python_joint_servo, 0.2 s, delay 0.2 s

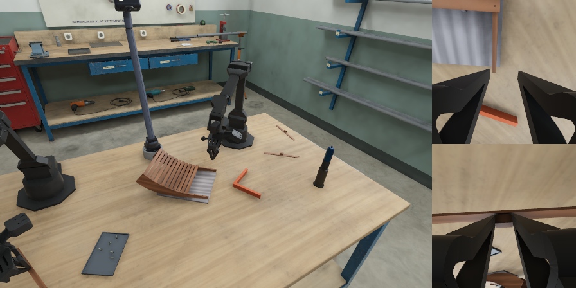R joints -14 22 94 19 80 -134, 450 -505 63, -17 37 -91, -92 -40 1, 17. L joints 52 0 116 1 64 101, 263 209 95, 0 -2 -100, -77 64 -1, 31. Camera 1048 -253 751, -72 43 -54, 49 87 4
right.servo_j([-0.252, 0.391, 1.640, 0.324, 1.392, -2.333])
right.gripper.move(0.017)
left.servo_j([0.902, -0.006, 2.025, 0.016, 1.109, 1.769])
left.gripper.move(0.031)

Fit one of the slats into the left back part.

right.servo_j([-0.055, 0.386, 1.599, 0.374, 1.306, -1.961])
right.gripper.move(0.007)
left.servo_j([0.611, -0.130, 2.176, 0.020, 1.082, 1.544])
